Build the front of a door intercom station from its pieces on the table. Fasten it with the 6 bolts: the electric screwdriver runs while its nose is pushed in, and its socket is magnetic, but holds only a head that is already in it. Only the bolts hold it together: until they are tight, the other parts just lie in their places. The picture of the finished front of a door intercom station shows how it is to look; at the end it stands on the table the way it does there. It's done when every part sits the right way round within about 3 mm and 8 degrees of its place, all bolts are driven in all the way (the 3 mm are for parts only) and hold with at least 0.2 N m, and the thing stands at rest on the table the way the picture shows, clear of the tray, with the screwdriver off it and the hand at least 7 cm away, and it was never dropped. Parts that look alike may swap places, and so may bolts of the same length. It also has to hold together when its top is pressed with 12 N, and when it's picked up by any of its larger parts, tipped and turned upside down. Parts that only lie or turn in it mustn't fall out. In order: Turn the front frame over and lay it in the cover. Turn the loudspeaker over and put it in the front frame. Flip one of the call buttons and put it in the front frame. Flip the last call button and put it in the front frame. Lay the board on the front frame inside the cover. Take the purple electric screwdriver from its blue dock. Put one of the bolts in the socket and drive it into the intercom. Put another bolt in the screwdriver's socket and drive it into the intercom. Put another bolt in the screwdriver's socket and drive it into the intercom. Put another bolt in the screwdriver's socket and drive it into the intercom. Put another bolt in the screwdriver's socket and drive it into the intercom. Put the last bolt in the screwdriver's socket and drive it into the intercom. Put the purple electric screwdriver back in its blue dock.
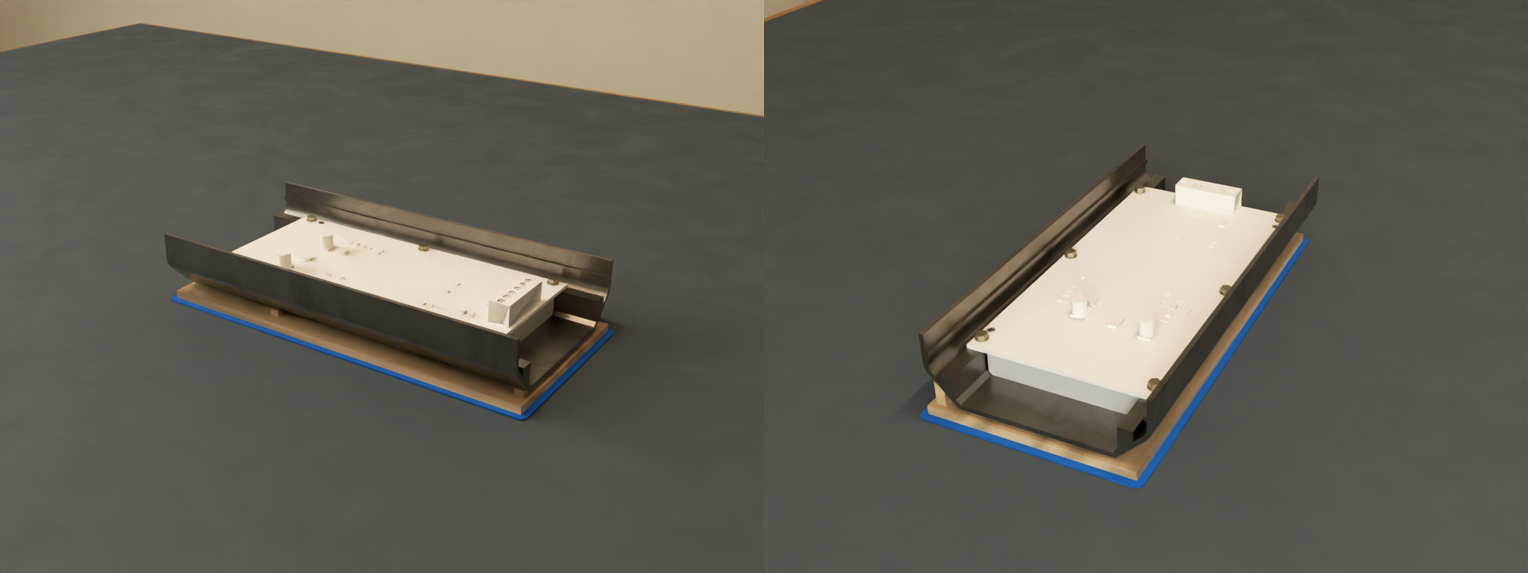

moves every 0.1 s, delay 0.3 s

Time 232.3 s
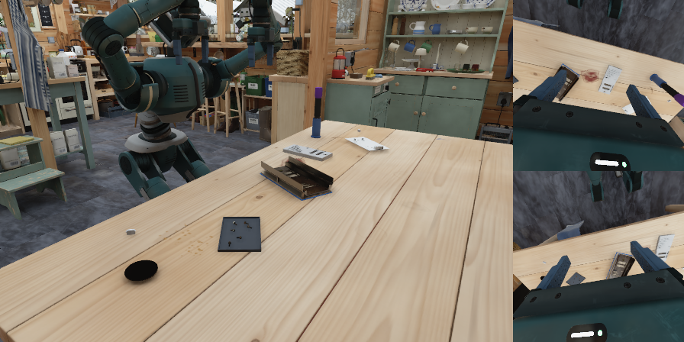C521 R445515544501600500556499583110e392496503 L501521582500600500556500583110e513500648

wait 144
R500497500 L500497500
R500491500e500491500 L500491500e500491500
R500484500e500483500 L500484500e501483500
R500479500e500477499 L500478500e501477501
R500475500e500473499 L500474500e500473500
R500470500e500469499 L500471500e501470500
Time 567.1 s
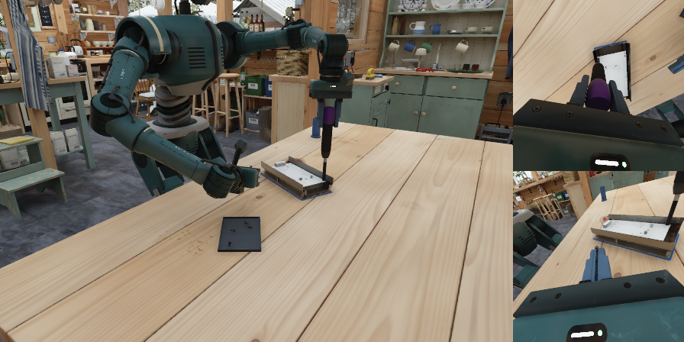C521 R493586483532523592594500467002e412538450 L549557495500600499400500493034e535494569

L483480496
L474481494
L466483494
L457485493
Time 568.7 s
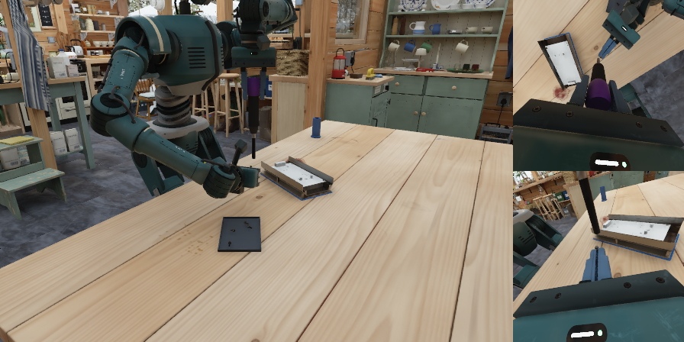C521 R493586483532523592594500467002e412538450 L494536484500600500400500492034e518479556

hold
R500499500 L500500500
hold
hold
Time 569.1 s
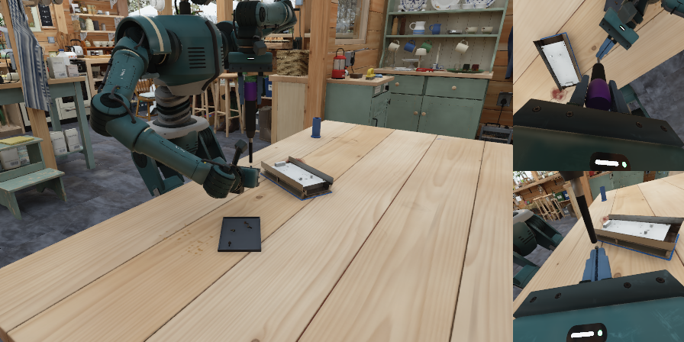C521 R493586483532523592594500467002e412538450 L493539484500600500400500493034e517480555

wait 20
L500501500
L500502500
L500503499
L500503499
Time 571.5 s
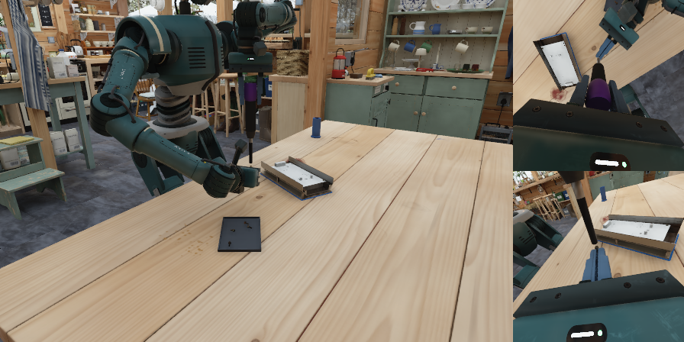C521 R493586483532523592594500467002e412538450 L493539484500600499400500493034e517480555

L500502500
L500501500500494500500
L500500500500476500500
L500499500500459500500
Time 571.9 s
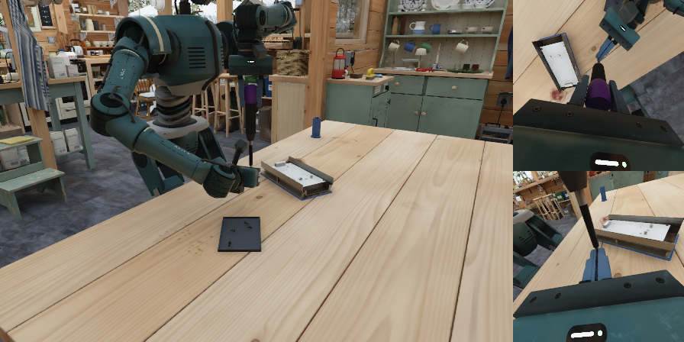C521 R493586483532523592594500467002e412538450 L493540483500600500400500493034e517481555

L500499501500453500500
L501499501500452500500
L501500501500452500500
L500500500500464500500
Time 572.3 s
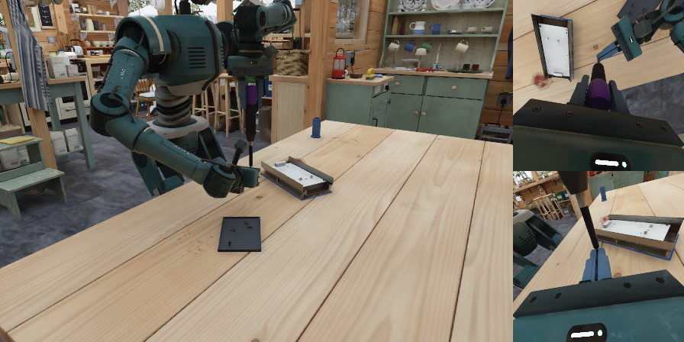C521 R493586483532524592594500467002e412538450 L493541484500600500412500452034e517480555

L500499500500500500500
L500499500500534500500
L500500500500547500500
R500500500 L499500500500548500500
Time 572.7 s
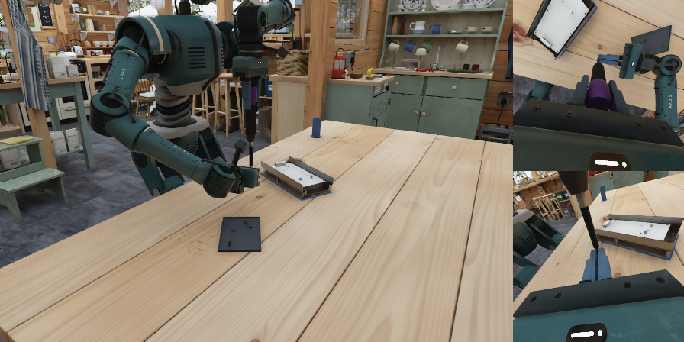C521 R493586483532524592594500467002e412538450 L493541484500600500452500412034e516477555

L499500500500548500500
L500500500500542500500
L500500501500524501500
hold
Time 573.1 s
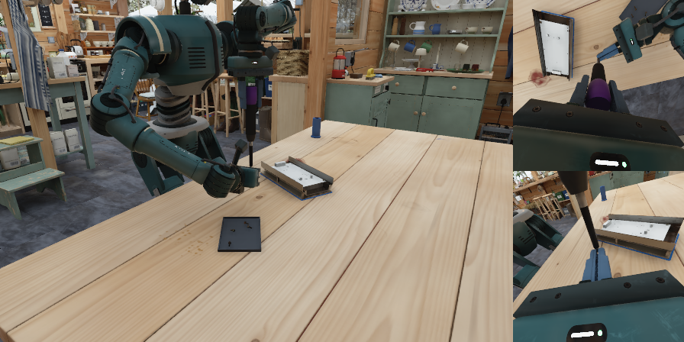C521 R493586483532524592594500467002e412538450 L493541484500600500407500463034e517480555

L499499500500501500500
hold
hold
hold
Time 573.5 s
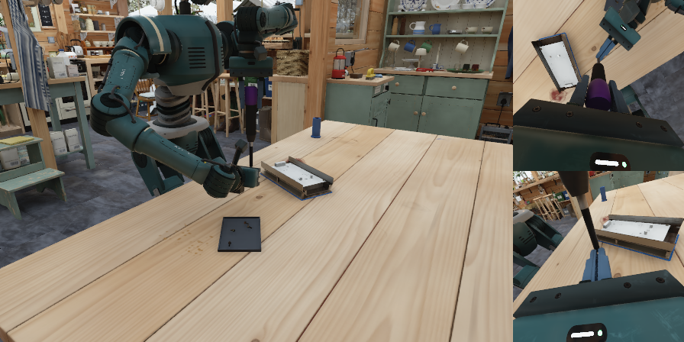C521 R493586483532523592594500467002e412538450 L493541484499600499400499493034e518482555

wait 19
L500499500500491500500
L500499500500477500500e497494500
L500499500500469500500
L500499500500467500500
